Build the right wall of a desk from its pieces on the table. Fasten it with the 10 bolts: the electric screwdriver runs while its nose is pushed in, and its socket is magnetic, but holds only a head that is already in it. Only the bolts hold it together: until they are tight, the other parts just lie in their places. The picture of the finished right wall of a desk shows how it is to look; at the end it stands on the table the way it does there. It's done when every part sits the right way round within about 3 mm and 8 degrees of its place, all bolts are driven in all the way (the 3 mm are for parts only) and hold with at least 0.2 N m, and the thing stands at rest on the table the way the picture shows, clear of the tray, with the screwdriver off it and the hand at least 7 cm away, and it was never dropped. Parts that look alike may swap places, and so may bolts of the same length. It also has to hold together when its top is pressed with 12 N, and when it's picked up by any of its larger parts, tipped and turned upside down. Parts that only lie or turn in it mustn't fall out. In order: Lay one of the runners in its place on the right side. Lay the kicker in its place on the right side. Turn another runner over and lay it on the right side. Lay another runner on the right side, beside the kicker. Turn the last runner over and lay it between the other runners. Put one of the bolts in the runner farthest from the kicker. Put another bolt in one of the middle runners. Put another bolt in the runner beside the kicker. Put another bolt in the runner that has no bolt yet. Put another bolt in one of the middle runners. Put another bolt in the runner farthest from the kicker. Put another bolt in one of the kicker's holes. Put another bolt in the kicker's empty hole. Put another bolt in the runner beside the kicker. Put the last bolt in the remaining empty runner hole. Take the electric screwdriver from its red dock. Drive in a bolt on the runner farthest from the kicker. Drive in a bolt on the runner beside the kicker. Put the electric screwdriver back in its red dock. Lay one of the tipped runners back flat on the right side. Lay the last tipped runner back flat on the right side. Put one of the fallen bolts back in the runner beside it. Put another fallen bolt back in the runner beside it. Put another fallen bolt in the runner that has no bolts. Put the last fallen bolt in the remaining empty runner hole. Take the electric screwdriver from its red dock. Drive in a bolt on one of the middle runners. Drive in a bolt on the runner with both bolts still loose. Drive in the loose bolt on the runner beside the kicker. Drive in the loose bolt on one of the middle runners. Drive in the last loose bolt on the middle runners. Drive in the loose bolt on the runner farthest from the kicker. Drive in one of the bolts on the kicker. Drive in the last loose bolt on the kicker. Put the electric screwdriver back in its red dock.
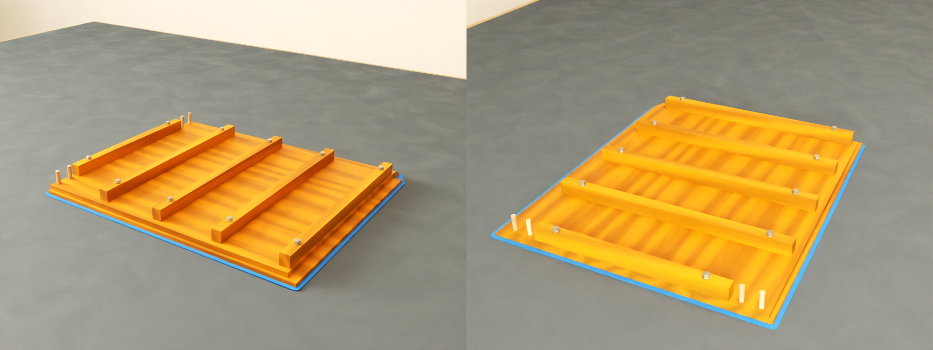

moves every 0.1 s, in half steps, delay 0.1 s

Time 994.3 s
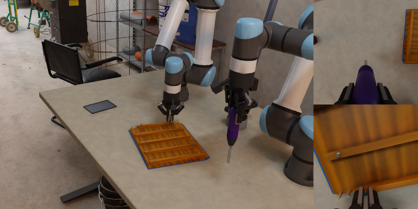C526 R524690604500599512400501493006 L568625487500600500469500595036

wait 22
R502506506
hold
R501504504
R501502501
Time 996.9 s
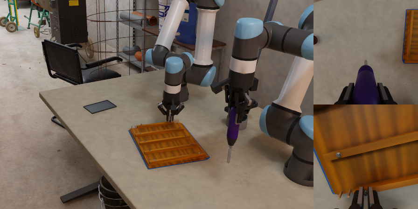C526 R524690604500599512400501493006 L568625487500600500469500595036

hold
hold
hold
hold
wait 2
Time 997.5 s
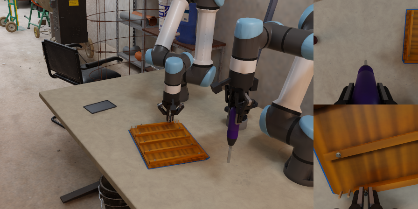C526 R524690603500599513400501493006 L568625487500600500469500595036

hold
hold
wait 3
R503502503501500499514
R503502503501500499505
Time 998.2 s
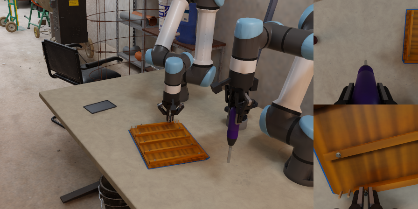C526 R524690603500599513400501493006 L568625487500600500469500595036

hold
hold
hold
hold
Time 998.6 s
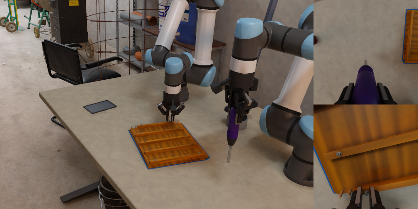C526 R525690604500599514400501493011 L568625487500600500469500595036

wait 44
R499500499500502500500
R499498499499508501500
R499498499500514503500
R499496499500520503500
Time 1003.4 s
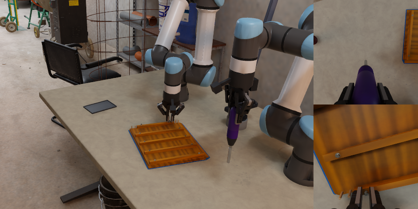C526 R524690604500599513400501497011 L568625487500600500469500595036

R499498499500522503500
R499498499500518503500
R499498501501510501500
hold
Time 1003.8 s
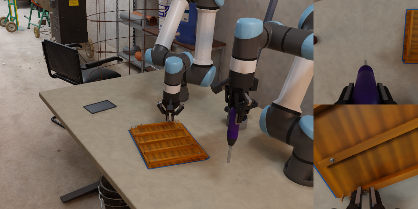C526 R524689603500599513401499511011 L568625487500600500469500595036

R500500500
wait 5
R501502501
hold
hold
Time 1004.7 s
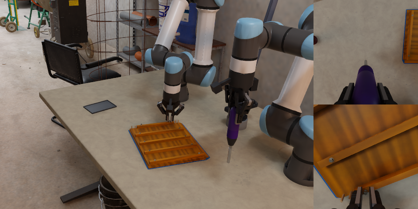C526 R524689604500599514401499511011 L568625487500600500469500595036

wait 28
R501500499
hold
hold
hold
hold
hold
hold
hold
hold
hold
hold
hold
hold
hold
hold
hold
hold
hold
hold
hold
hold
hold
R500500500500500500489
hold
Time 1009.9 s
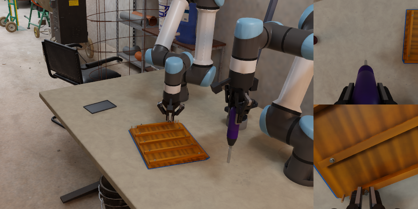C526 R524689603500599514401499511011 L568625487500600500469500595036

R500500500
hold
hold
hold
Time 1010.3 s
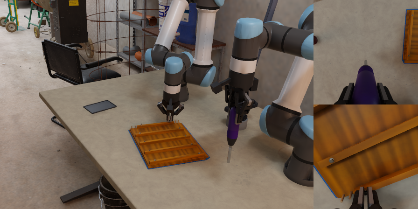C526 R524689603500599514401499511005 L568625487500600500469500595036

hold
hold
hold
hold
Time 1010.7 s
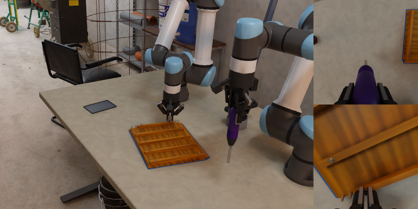C526 R524689603500599514401499511005 L568625487500600500469500595036

hold
hold
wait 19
R500500500500498500500
R500500500499486499500
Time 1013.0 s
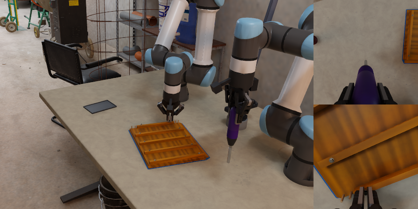C526 R524689603500599514401499511005 L568625487500600500469500595036

R500500500500474497500
R500500500500470497500
R500500500499470496500
R500500500500468494500
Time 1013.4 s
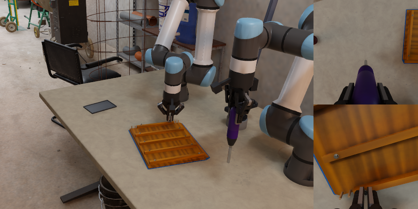C526 R524689603500599514400500496005 L568625487500600500469500595036

R500500500502468496500
R500500500500470497500
R500500500499470496500
R500500500499468496500
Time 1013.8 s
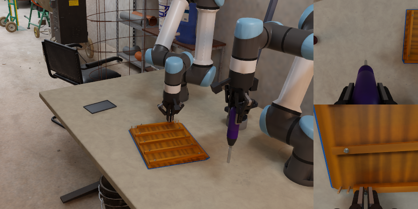C526 R524689603500599514404504473005 L568625487500600500469500595036

R500500500500470497500
R500500500502470496500
R500500500502470496500
R500500500500470497500
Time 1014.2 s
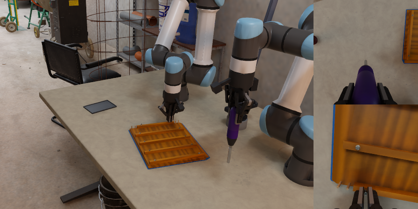C526 R524689603500599513413507451005 L568625487500600500469500595036

R499500501500470497500
R500500500500508500500
hold
hold
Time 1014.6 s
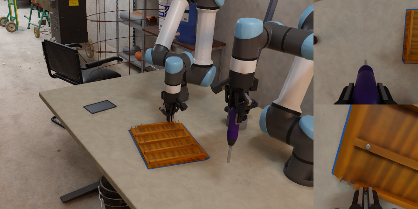C526 R524689603500599514419508441005 L568625487500600500469500595036

hold
hold
R500500500500500500514
R500500500500500500507
hold
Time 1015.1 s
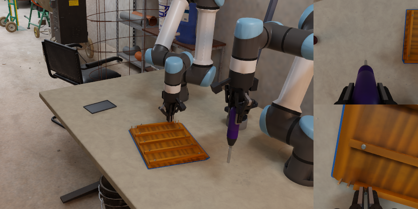C526 R524689603500599514417508444011 L568625487500600500469500595036

hold
hold
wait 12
R500500500500504500500
R500500500500522503500
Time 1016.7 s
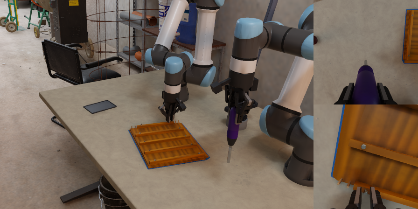C526 R524689603500599514417508444013 L568625487500600500469500595036

R500500500500538506500
R500500500500544506500
R500500500500546506500
R499500501500546506500
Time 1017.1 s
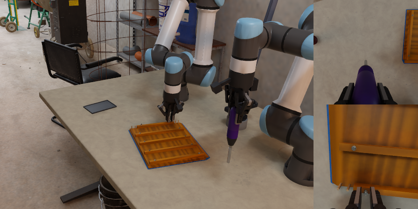C526 R524689603500599513406505465013 L568625487500600500469500595036

R500500503500542506500
R501500501500524503500
R501500499501508501500
hold
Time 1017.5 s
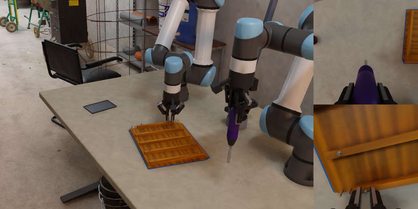C526 R524689604501599513400502493013 L568625487500600500469500595036

hold
hold
R499500501
hold
hold
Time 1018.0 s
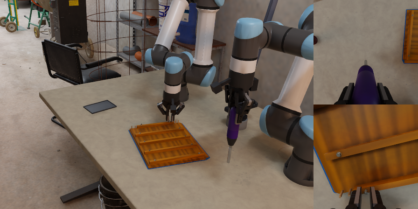C526 R524689604500599514400501494013 L568625487500600500469500595036

hold
hold
R500500500500500500487
hold
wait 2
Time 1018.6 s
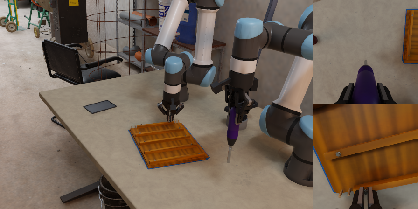C526 R524689604500599514400501494005 L568625487500600500469500595036

hold
hold
hold
hold
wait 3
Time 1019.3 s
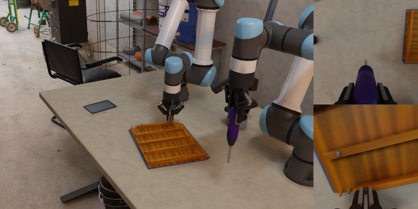C526 R524689604500599514400501494005 L568625487500600500469500595036

hold
hold
hold
hold
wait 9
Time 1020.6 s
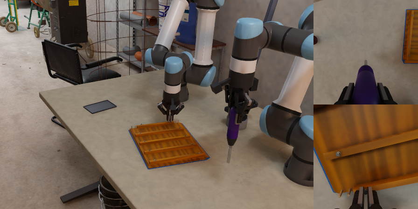C526 R524689604500599514400501494005 L568625487500600500469500595036

R500500500499492499500
R500500500500482497500
R500500500500478497500
R500500500500478497500
R500500500500478497500
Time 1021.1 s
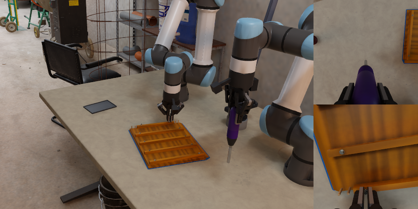C526 R524689604500599514401503483005 L568625487500600500469500595036

R500500500500478497500
R500500500500478497500
R500500500500480497500
R500500500500478497500
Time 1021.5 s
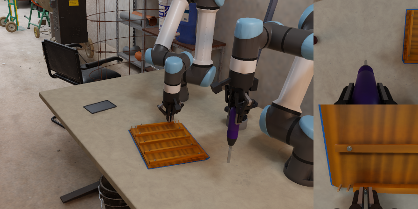C526 R524689604500599514405505468005 L568625487500600500469500595036

R500500500500478497500
R500500500500478497500
R500500500500480497500
R500500500500480497500
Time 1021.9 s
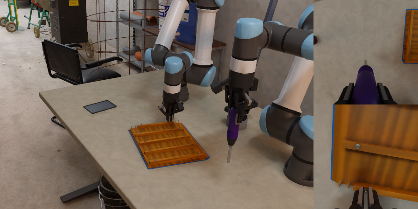C526 R524689604500599514412507453005 L568625487500600500469500595036

R500500500500478497500
R501500499500478497500
R501500499500480497500
R500500500500480497500
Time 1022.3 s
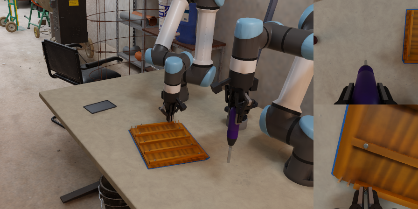C526 R524689604500599514421509439005 L568625487500600500469500595036

R500500500500480497500
R500500500500478497500
R500500500500478497500
R500500500500504500500
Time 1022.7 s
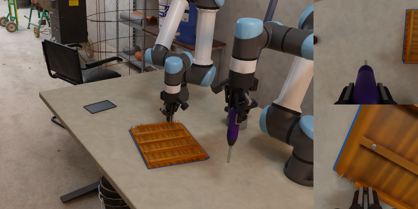C526 R524689604501599514432511427005 L568625487500600500469500595036

hold
hold
hold
hold
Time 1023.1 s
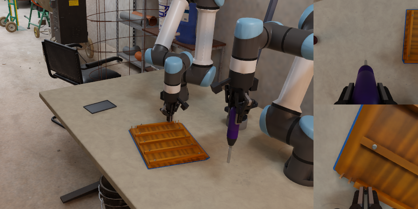C526 R524689604501599514431511428005 L568625487500600500469500595036

R500500500500500500514
R500500500500500500507
hold
hold
hold
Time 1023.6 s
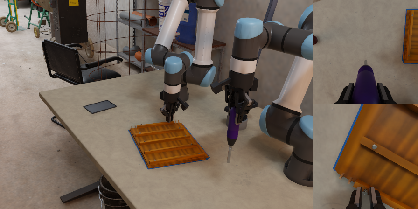C526 R524689604501599514431511428013 L568625487500600500469500595036

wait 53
R500500500500498500503
R500500500499486499503
R500500500500476497497
R499500499500484497500
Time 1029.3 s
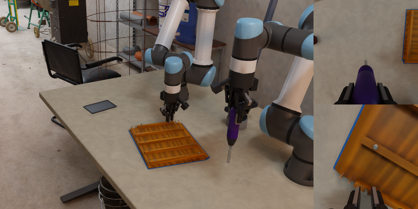C526 R524689604501599514434511425016 L568625487500600500469500595036

R499500499500494500500
R500500500
R501500501500500500500
R500500500
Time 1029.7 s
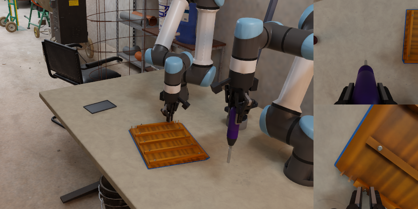C526 R524689603500599514440511420011 L568625487500600500469500595036

hold
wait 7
R501502501
hold
hold
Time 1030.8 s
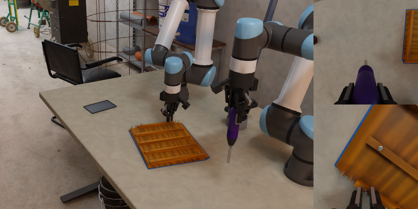C526 R524689604500599514440511421011 L568625487500600500469500595036

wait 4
R500500500500500500489
hold
hold
hold
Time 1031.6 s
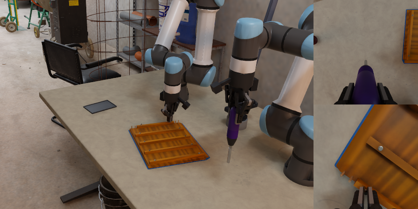C526 R524689604500599514440511421005 L568625487500600500469500595036

hold
hold
hold
hold
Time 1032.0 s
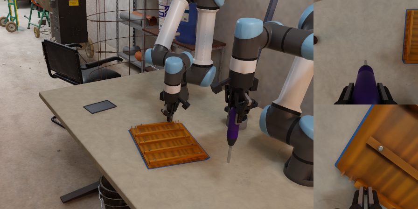C526 R524689604500599514440511421005 L568625487500600500469500595036

hold
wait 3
R500500500500496500500
R500500500500494500500
R500502500500494500500
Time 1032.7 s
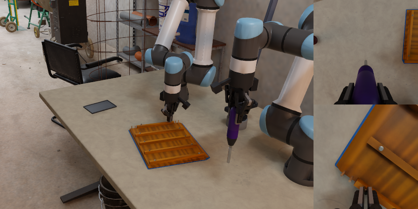C526 R524689604500599514442512420005 L568625487500600500469500595036

R500502500500494500500
hold
R501502501500498500500
hold
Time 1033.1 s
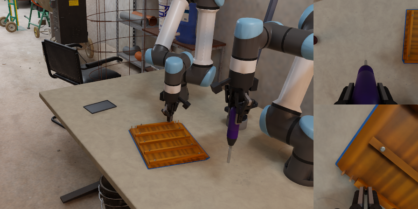C526 R524689604500599514444511418005 L568625487500600500469500595036

hold
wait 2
R500502500501502499500
R500502500500508500500
R500502500499512501500
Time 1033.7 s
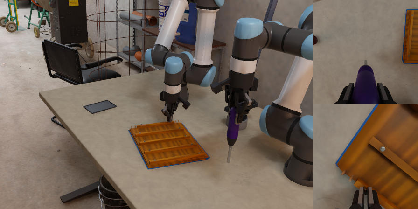C526 R524689604500599514443512419005 L568625487500600500469500595036

R501502501499514501500
R501502501501512501500
hold
R500502500500502500500
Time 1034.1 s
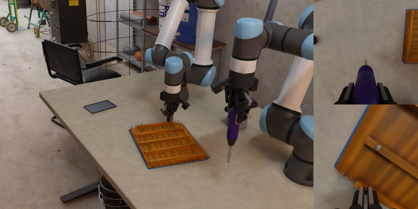C526 R524689604500599514437511423005 L568625487500600500469500595036

hold
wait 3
R500502503500498500500
R499502501499492499500
R499502501500488497500
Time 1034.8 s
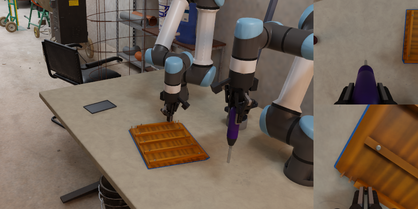C526 R524689604500599514438511423005 L568625487500600500469500595036

R499502501501486499500
R501500501501484499500
R501500501500486497500
R501500501500486497500
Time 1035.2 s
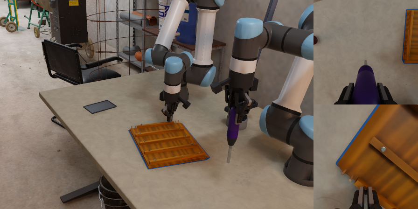C526 R524689604500599514446512417005 L568625487500600500469500595036

R501500501500486497500
R501500501500486497500
R501500501501484499500
R501500501500488500500
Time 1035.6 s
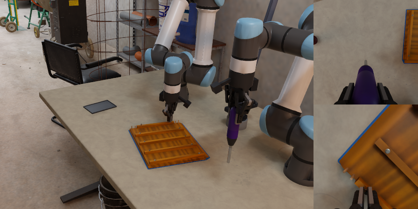C526 R524689604501599514455513412005 L568625487500600500469500595036

hold
hold
hold
hold
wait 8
